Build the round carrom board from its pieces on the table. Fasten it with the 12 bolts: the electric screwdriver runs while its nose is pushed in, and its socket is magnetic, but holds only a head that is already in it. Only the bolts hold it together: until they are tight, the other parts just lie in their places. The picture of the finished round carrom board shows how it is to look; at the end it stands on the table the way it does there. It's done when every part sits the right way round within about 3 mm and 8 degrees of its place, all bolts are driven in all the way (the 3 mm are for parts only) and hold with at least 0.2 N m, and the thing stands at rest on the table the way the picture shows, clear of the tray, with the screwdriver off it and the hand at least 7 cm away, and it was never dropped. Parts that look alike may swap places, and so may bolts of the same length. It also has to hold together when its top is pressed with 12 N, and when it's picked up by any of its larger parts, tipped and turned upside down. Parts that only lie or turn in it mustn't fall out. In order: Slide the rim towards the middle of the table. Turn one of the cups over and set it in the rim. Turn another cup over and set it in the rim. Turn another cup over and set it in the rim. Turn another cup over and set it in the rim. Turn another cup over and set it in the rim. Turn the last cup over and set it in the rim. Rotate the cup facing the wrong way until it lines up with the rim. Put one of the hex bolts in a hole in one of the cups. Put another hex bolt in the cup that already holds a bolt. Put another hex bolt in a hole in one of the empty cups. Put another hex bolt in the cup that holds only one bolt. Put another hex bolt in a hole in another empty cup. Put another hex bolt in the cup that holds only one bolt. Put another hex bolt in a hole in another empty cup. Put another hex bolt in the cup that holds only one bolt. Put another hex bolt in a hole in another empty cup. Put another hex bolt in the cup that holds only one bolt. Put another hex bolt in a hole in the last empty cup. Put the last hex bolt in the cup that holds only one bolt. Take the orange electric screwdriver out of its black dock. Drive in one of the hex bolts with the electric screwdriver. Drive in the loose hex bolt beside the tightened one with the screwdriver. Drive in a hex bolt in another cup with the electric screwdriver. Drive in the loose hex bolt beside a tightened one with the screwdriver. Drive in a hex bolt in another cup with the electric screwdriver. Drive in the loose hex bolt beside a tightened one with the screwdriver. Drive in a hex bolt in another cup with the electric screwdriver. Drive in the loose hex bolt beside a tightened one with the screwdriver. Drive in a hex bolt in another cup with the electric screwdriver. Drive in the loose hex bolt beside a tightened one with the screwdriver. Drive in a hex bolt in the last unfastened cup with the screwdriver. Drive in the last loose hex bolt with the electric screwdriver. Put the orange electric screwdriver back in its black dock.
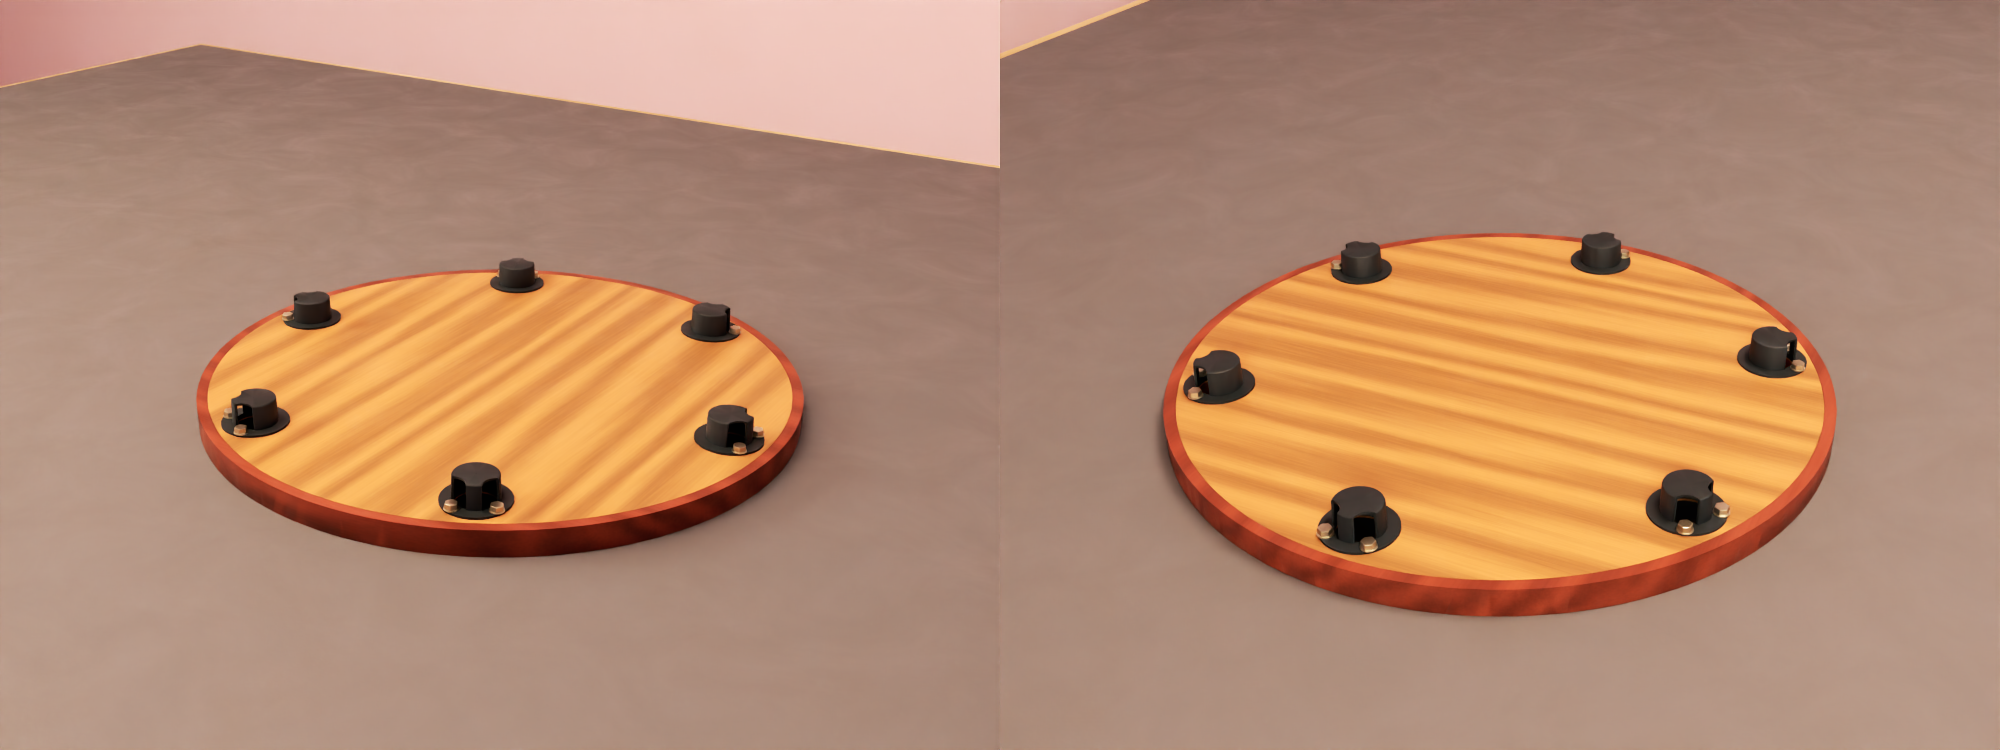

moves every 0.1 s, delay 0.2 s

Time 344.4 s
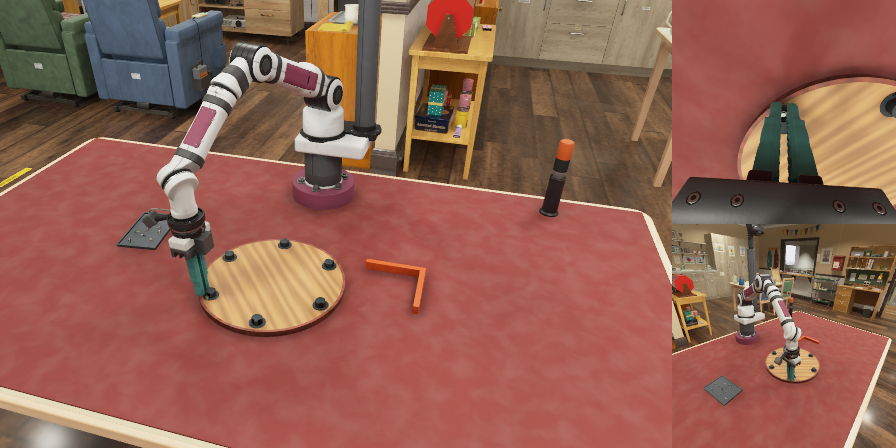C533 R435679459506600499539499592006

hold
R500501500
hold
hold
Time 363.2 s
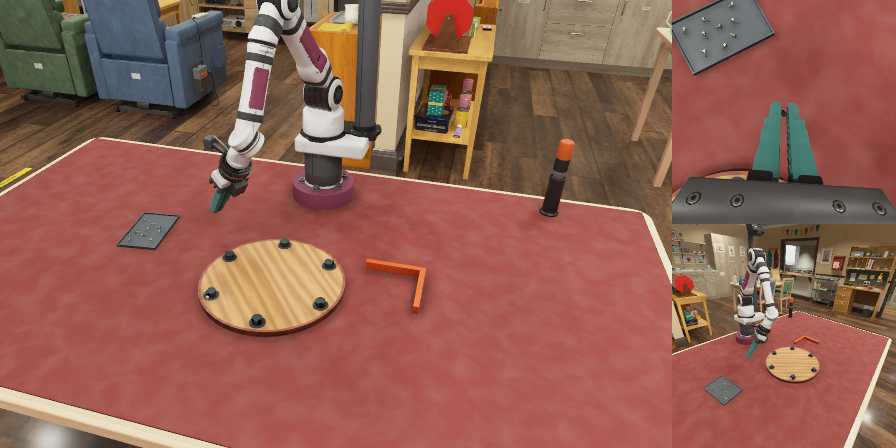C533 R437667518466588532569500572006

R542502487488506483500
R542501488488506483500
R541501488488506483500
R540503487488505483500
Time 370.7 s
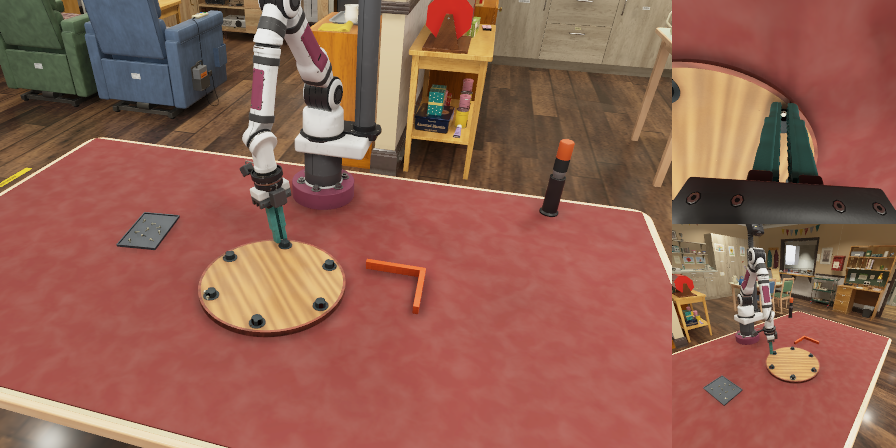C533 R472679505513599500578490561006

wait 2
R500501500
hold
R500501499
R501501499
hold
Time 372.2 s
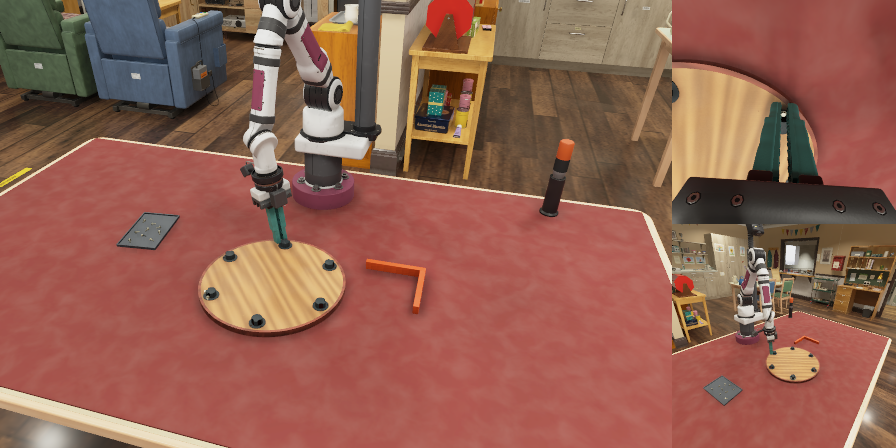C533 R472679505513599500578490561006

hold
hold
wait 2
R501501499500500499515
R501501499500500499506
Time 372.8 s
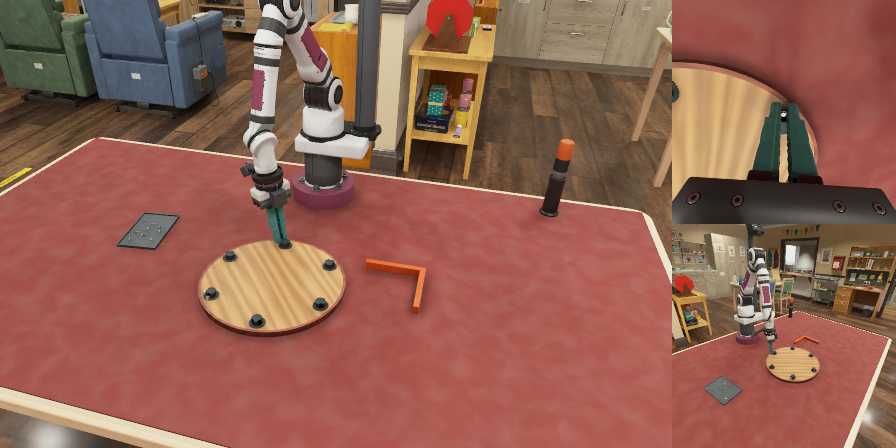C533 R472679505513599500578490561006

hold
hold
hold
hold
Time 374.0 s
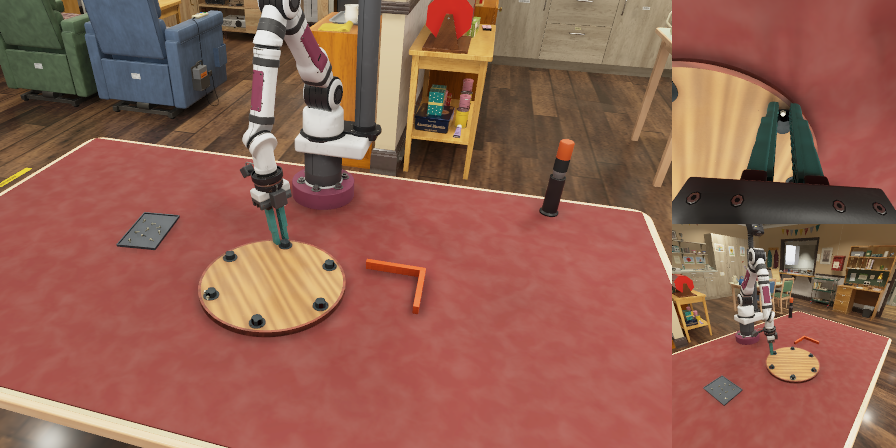C533 R472679505514599500578489561012

hold
hold
hold
hold
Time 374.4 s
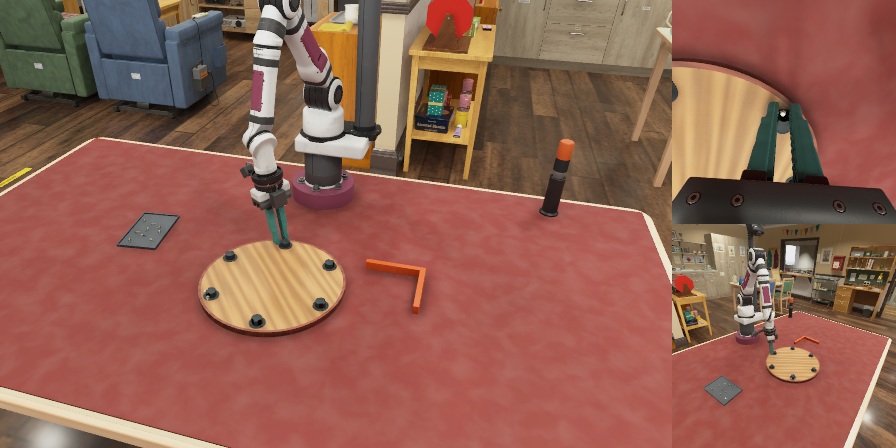C533 R472679505514599500578489561012

hold
hold
hold
hold
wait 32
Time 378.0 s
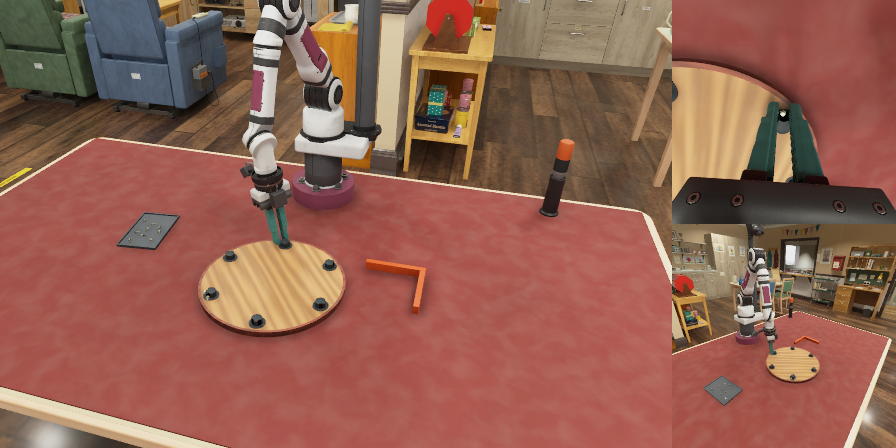C533 R472679505514599500578489561012

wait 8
R499498501
R499495502
R498487502
R498477501
R496472501501503499500
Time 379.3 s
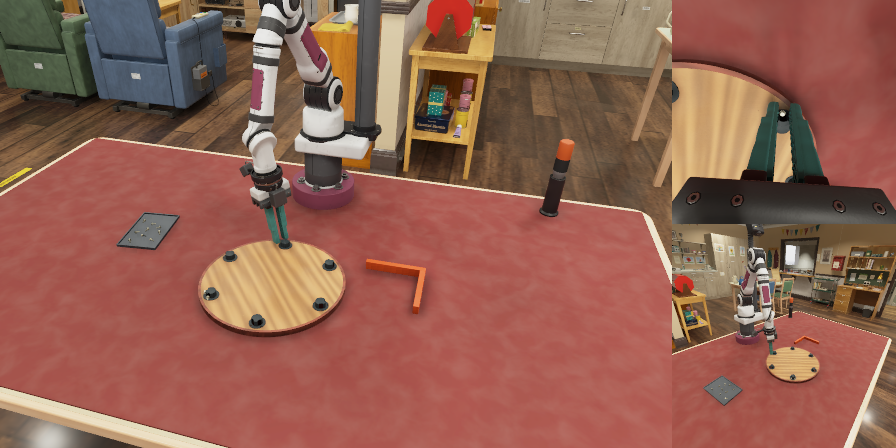C533 R472678506514599500578489561012

R494473501502508498500
R490480501503513497500
R487489501503516496500
R485496500503518496500
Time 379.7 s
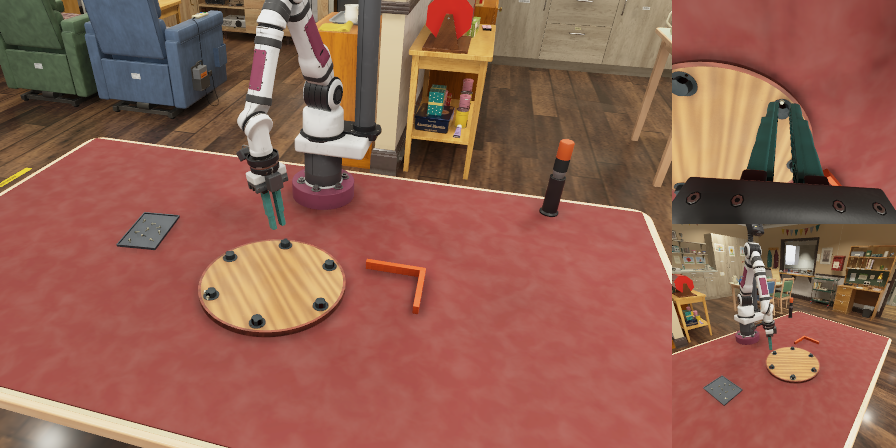C533 R470667506515599500582487555012

R485499501504519495500
R485500501504519495500
R485501501504519495500
R485501500503519496500
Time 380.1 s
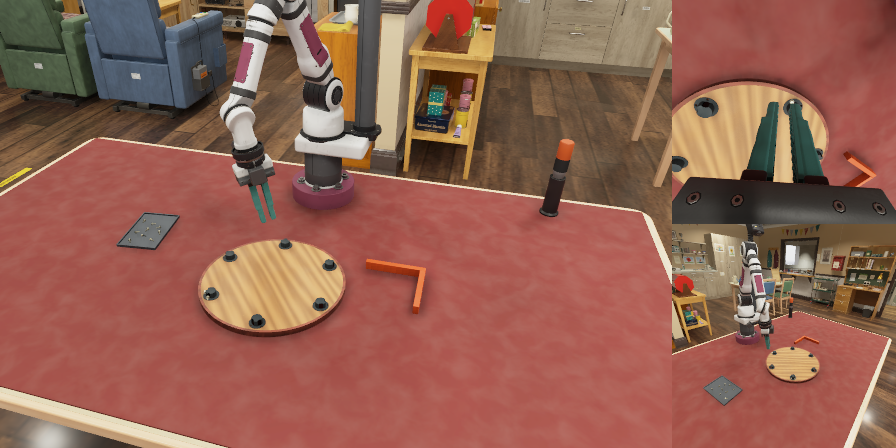C533 R463665506522597500593479531012

R485500500503519495500
R485499500503519495500
R485500501504519495500
R484500501504519495500
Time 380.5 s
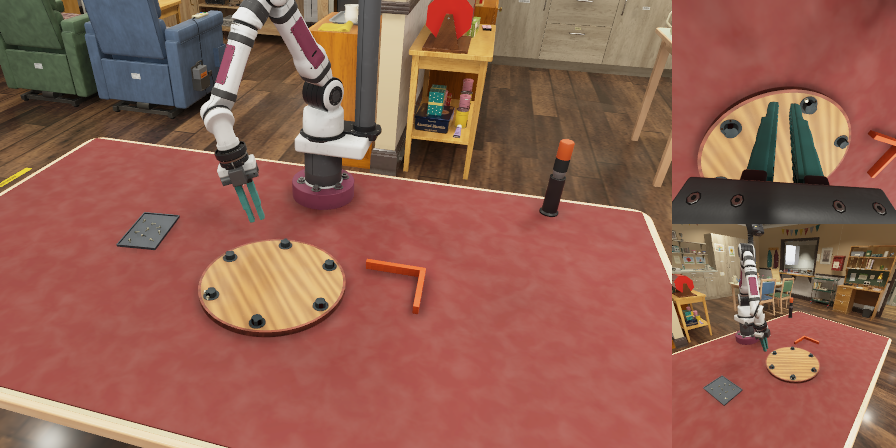C533 R457665506529596497596471504012

R484500501504519495500
R484500500503518494500
R484500500503518494500
R484499500503519494500
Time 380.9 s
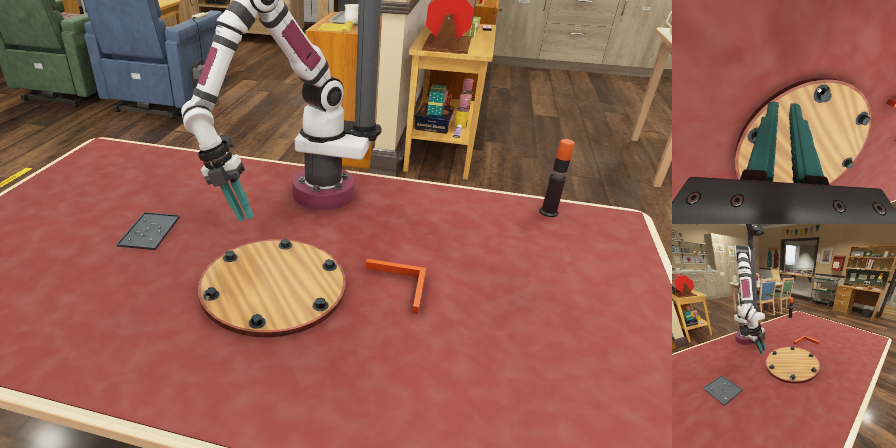C533 R450665507535593493590464476012

R484499500503519494500
R484499500503518493500
R484499499503518493500
R484499499504518493500
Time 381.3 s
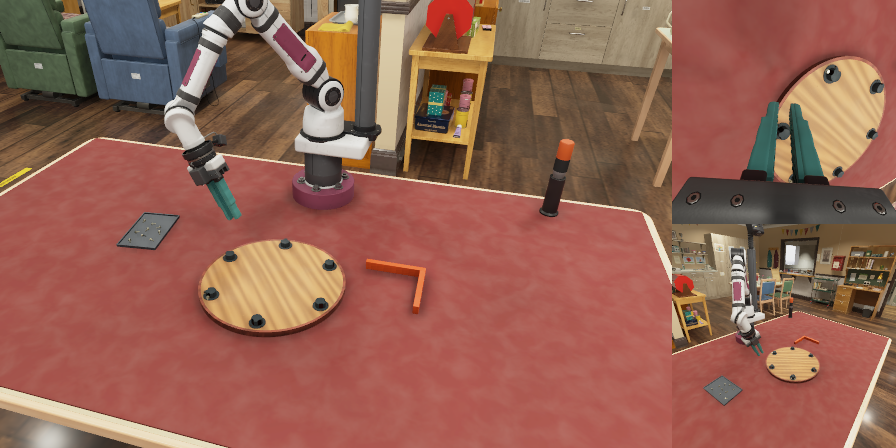C533 R443665507542590486577457452012

R484499500503518493500
R484500500503518493500
R483500500503518493500
R483500499503518492500
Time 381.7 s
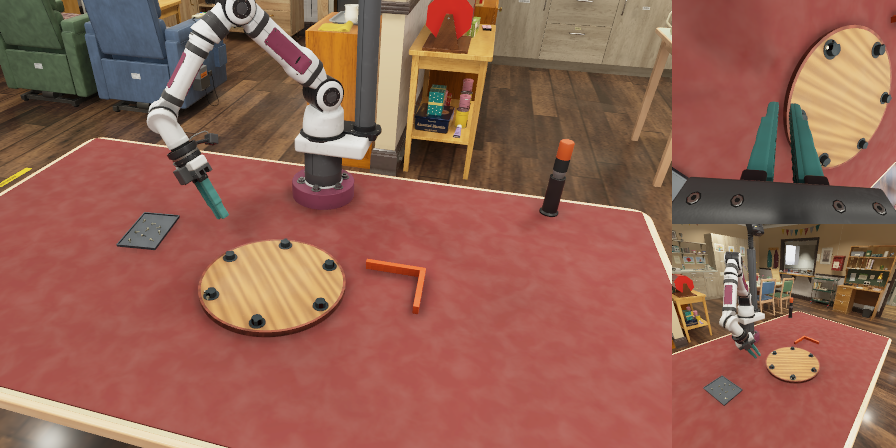C533 R436664507547586479556452433012

R483500499503518492500
R483500499502518491500
R482500500502518491500
R482500500502518491500
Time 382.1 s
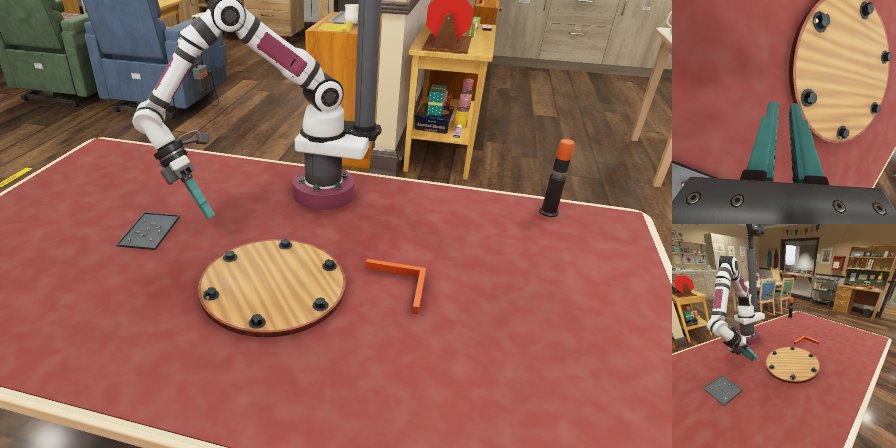C533 R429665507550581470531451419012

R482500499502517491500
R481500499502517491500
R480500500502517490500
R481499500502517490500
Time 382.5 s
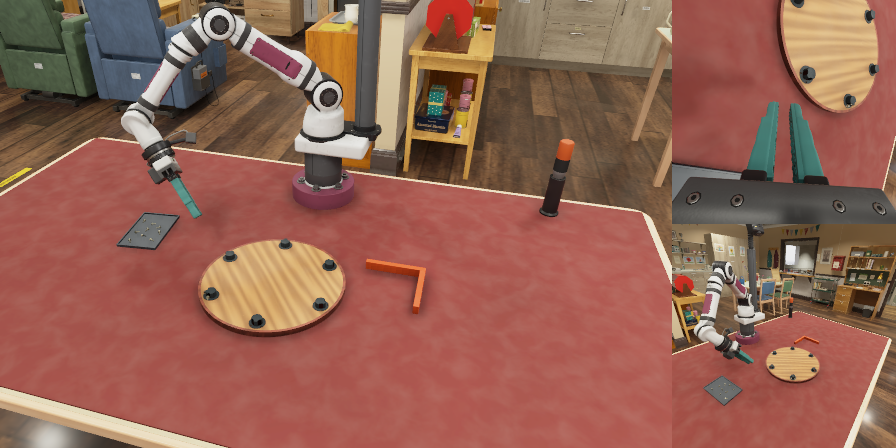C533 R423664507552576460506450413012

R481499500501517490500
R481499499501517490500
R481500499501517489500
R481499499501517488500
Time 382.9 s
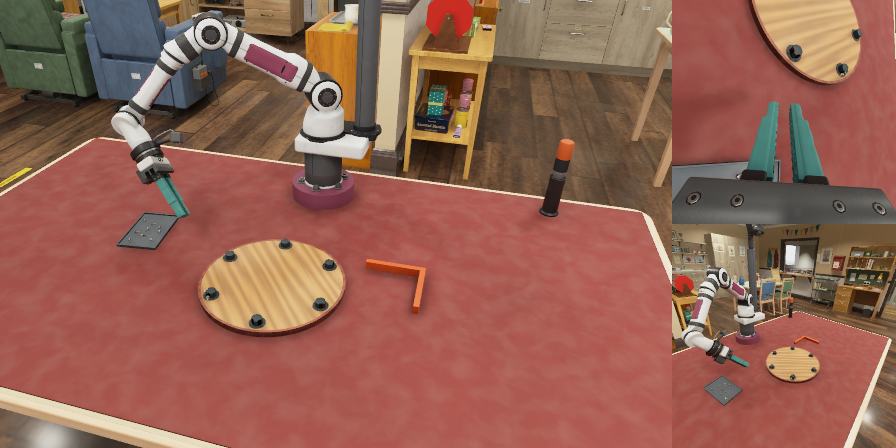C533 R413664507552568448474454415012

R480499499500516488500
R479499499500516488500
R479499499500516488500
R479499500500516488500
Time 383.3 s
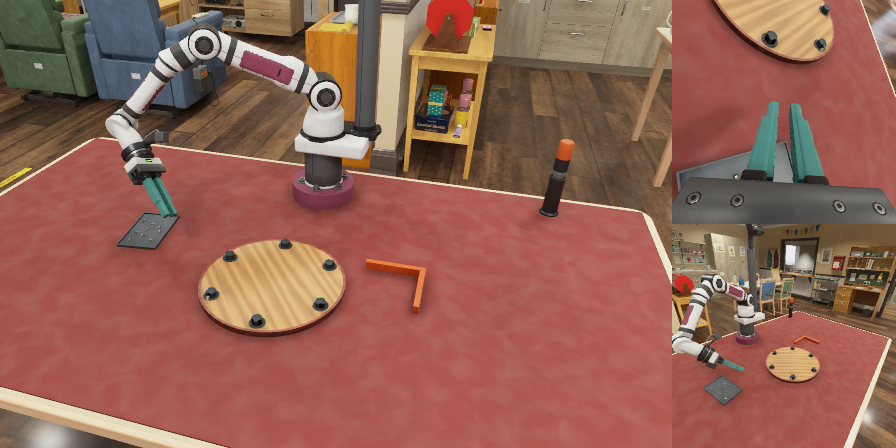C533 R405664507549560437448462423012

R480499500499516488500
R480499500499515488500
R479499499498515487500
R478501499498515486500
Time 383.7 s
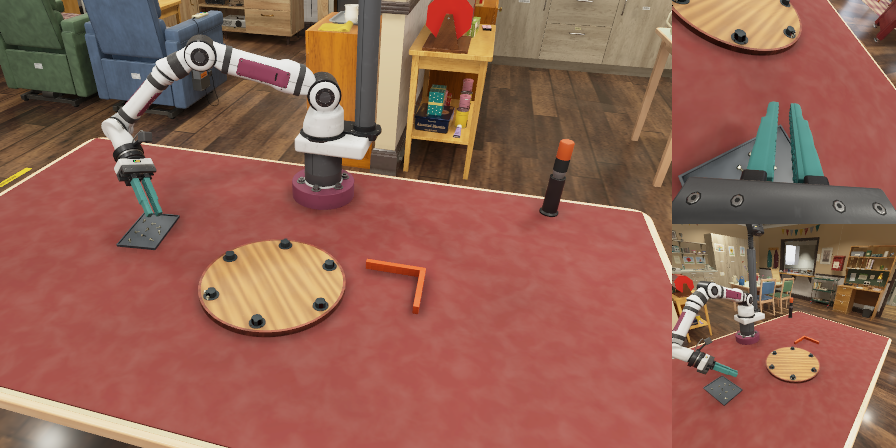C533 R397664507544551426426473438012

R477505499498515486500
R477514500497514487500
R478525499497513487500
R482529500497511490500
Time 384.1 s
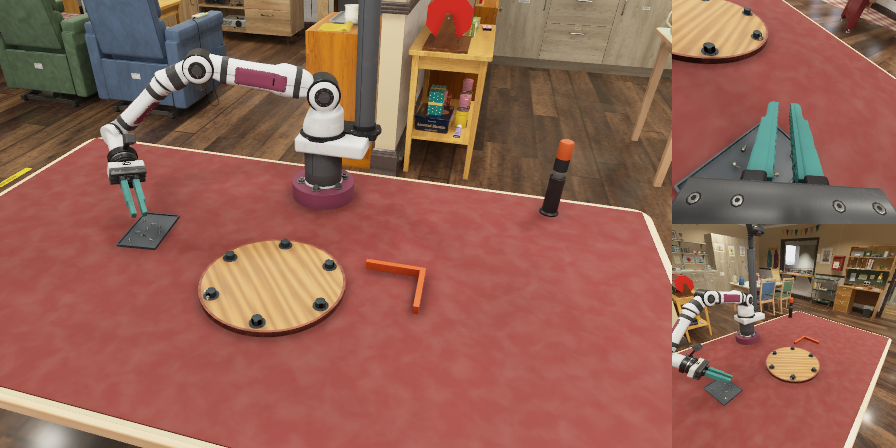C533 R388665507537540416411488455012

R487528501498508493500
R493522501499505496500
R497516500
R499509500
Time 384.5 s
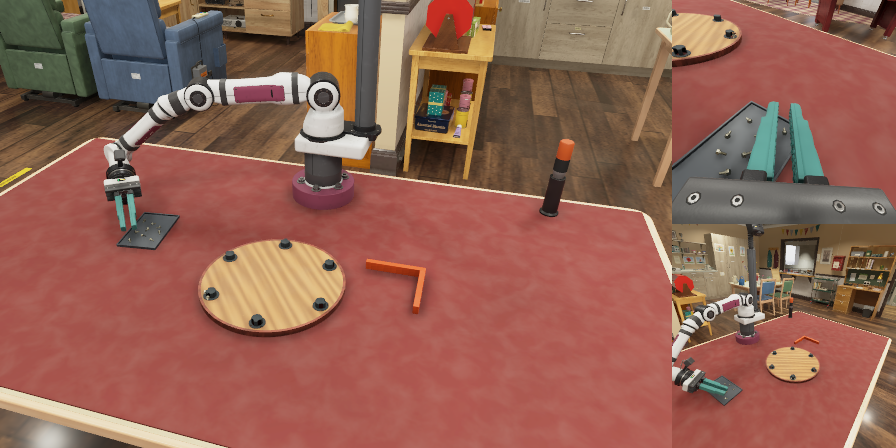C533 R381676508531532411406500467012

hold
hold
hold
hold
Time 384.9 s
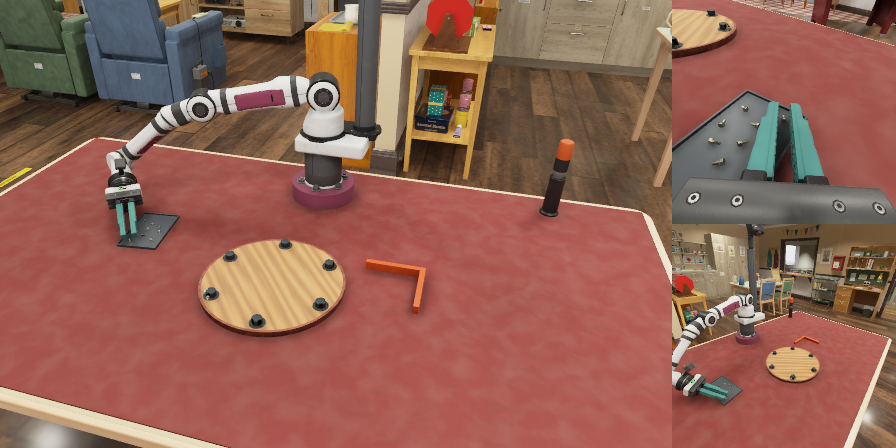C533 R381679508530532410405500468012

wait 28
R500501500
R500502500502497501500
R500503500504494502500
R500504500504495502500
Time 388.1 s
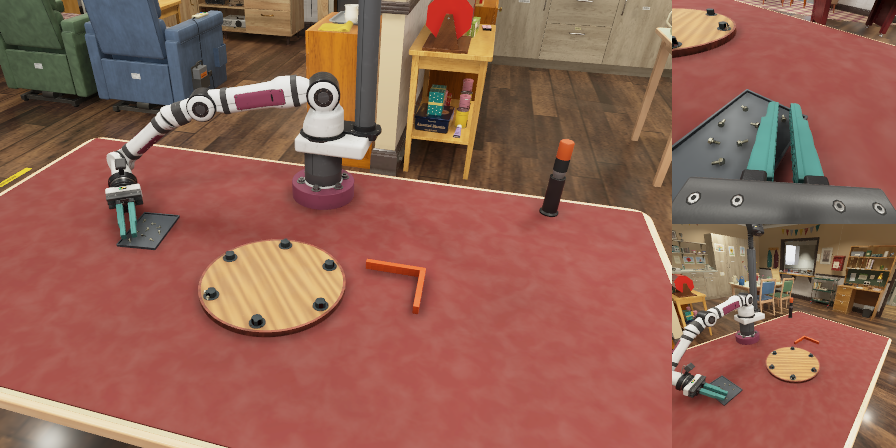C533 R381679508530533410405500468012

R500504500502497501500
R500503501
hold
R500501500
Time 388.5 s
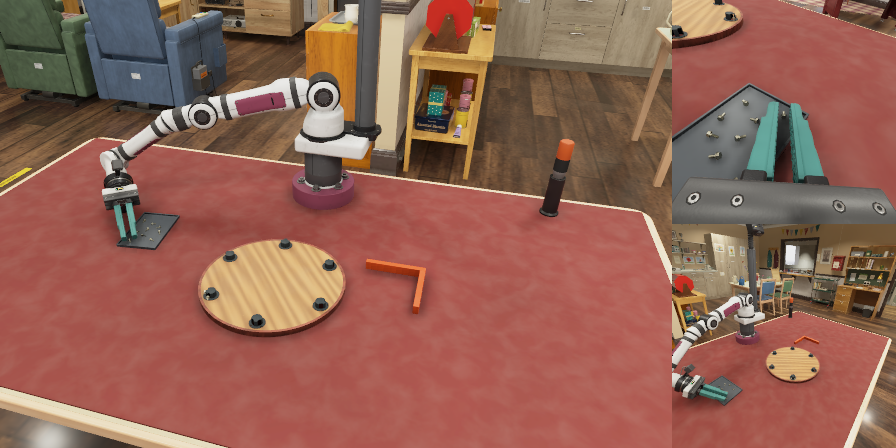C533 R381681508535537414408499462012

R500501500500500500488
hold
hold
hold
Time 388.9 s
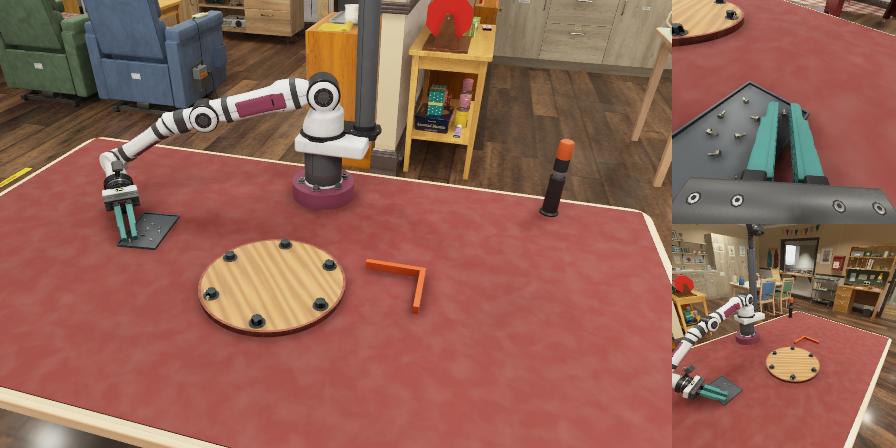C533 R381681508535537414408499462012

hold
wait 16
R500499500
R500496500
R501491500
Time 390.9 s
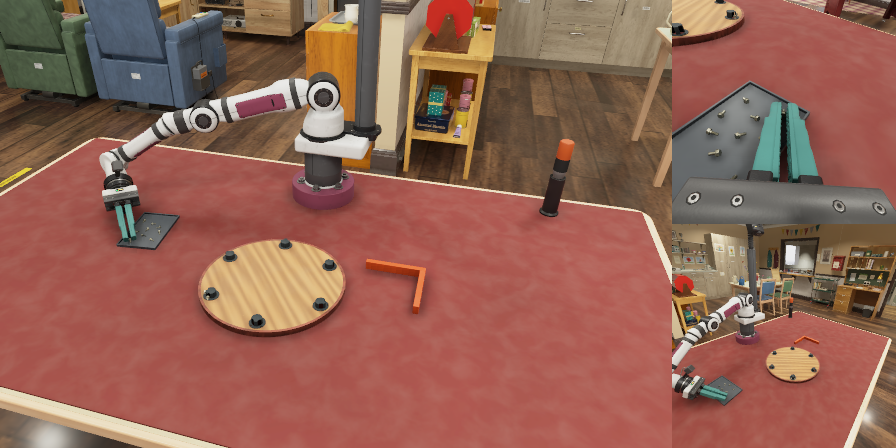C533 R381681508535537414408500462006

R505483499501498502500
R510475499502495504500
R518472499503491507500
R526475500503488510500
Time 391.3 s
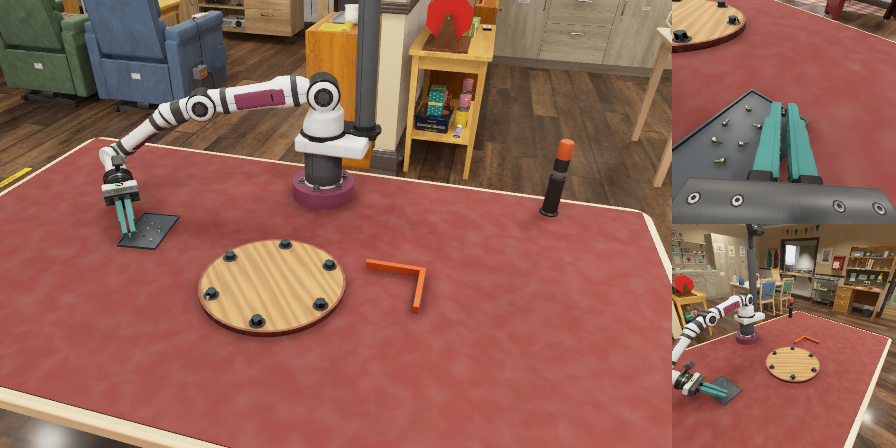C533 R383675508536539415409497460006

R531485500503486511500
R532494499504484512500
R532498499504484512500
R533499499504484513500
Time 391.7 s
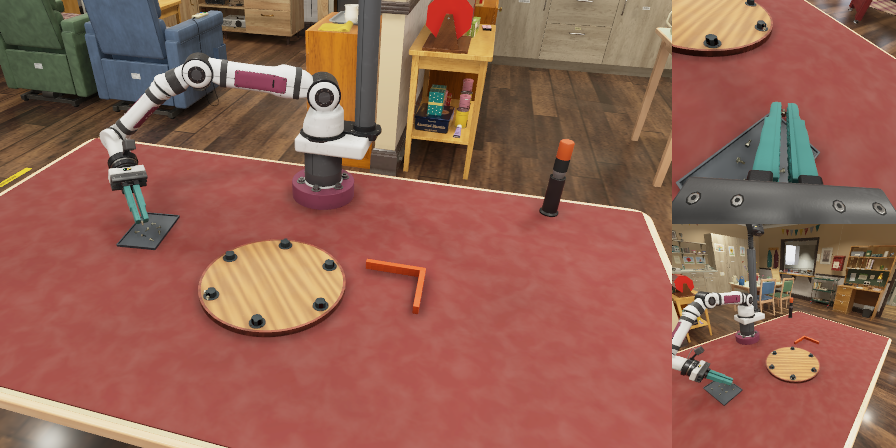C533 R394668507543550424418486444006

R534499499504484513500
R534499499505485513500
R533499500505485513500
R532500500505485512500
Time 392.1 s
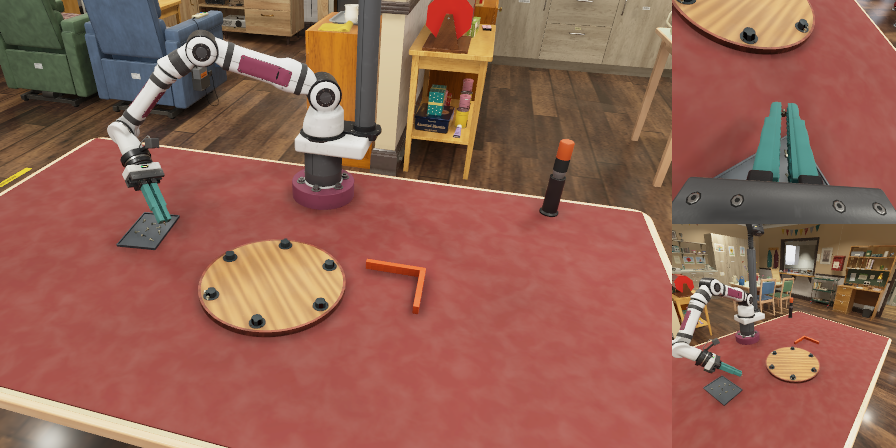C533 R408668506546563437435476428006

R532500500504484512500
R532499500504484512500
R532499499504485513500
R532499499505485513500
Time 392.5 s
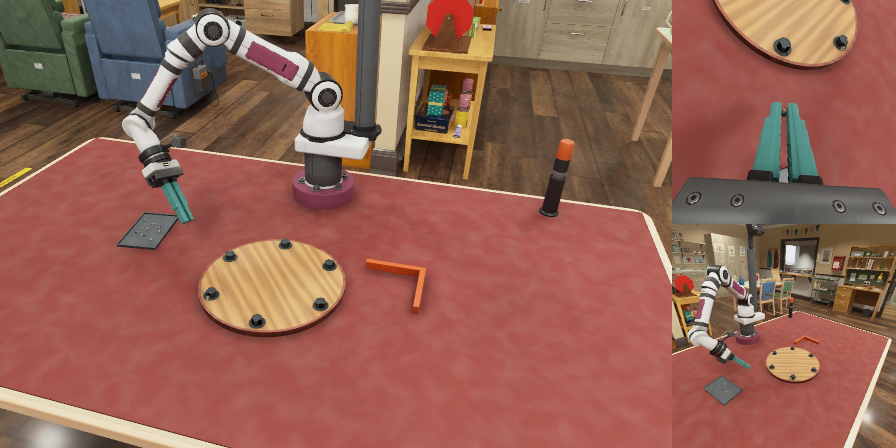C533 R421667506546575451457471415006

R532500499505485513500
R532500499504485512500
R531499500504485512500
R531499500504485512500
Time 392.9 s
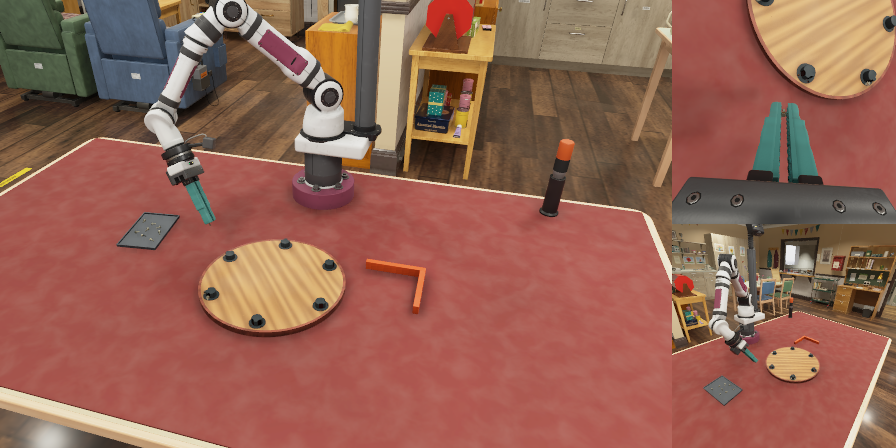C533 R434667505539586466481471406006

R531500499504486513500
R532501498504486513500
R532500499504486512500
R532500499504486512500
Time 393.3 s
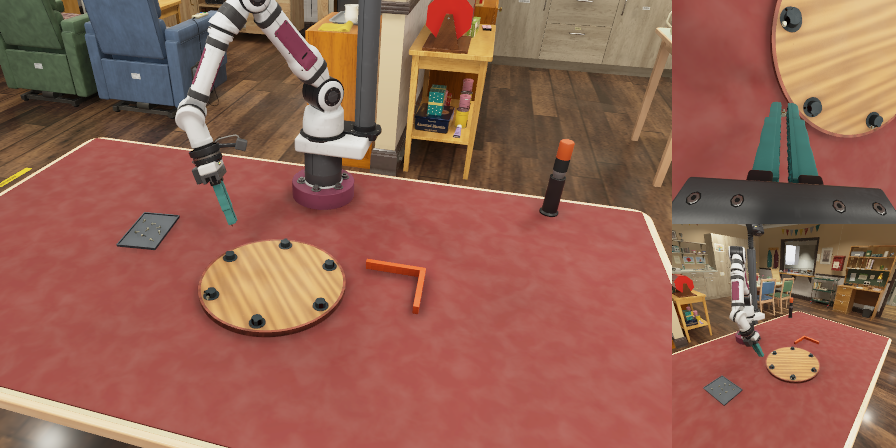C533 R447667505527594478506476403006

R533500500504485512500
R534501500504485512500
R533500500504486512500
R532501500504486512500
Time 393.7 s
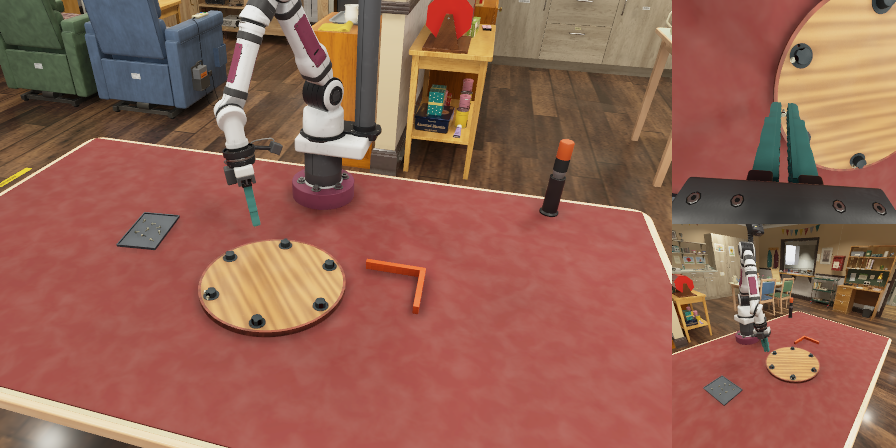C533 R460667504513599489530485406006

R531503501504486511500
R529507501503487510500
R522515500503490508500
R515521499502494506500
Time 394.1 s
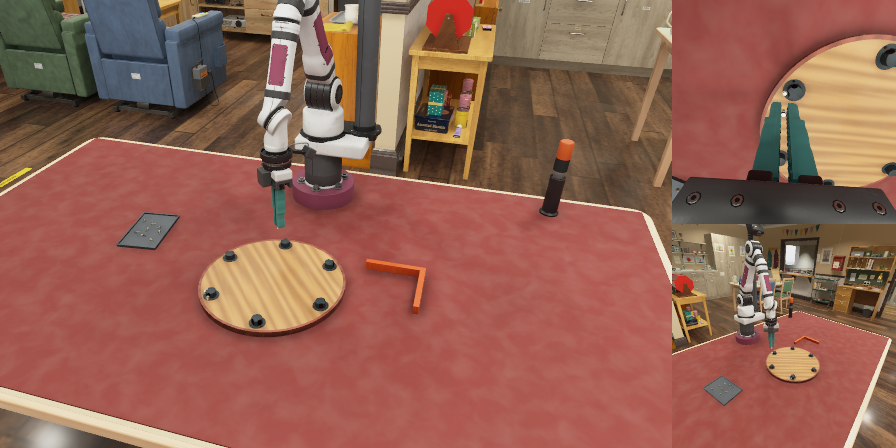C533 R473669504496600495550498413006

R508519499501497503500
R504513500
R501507501
hold
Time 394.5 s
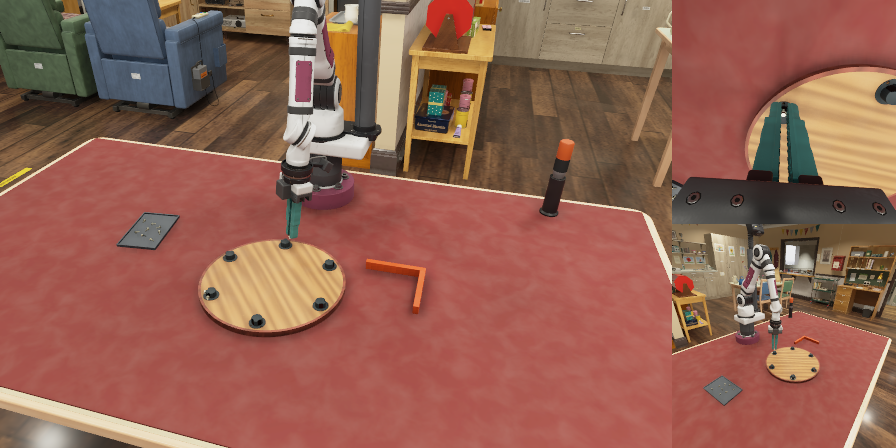C533 R477676504491600497555503416006

hold
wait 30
R500501500
R500503500
R500504500
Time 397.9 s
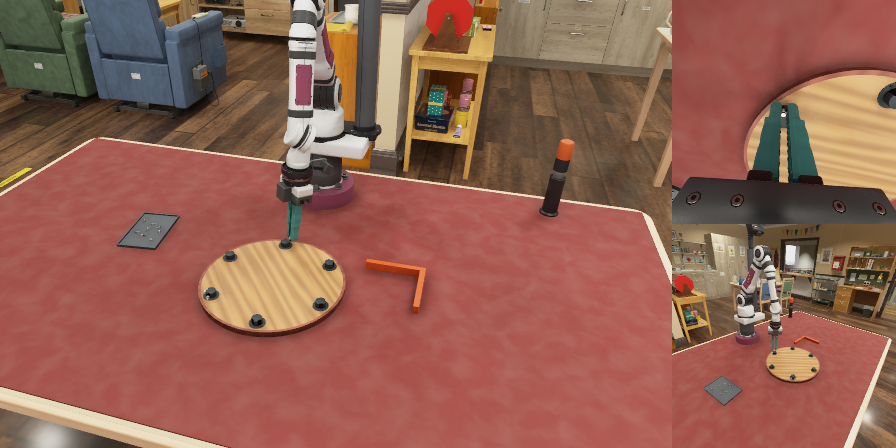C533 R477676504491600497555502416006

R500503500
R500502500
R500502500
hold
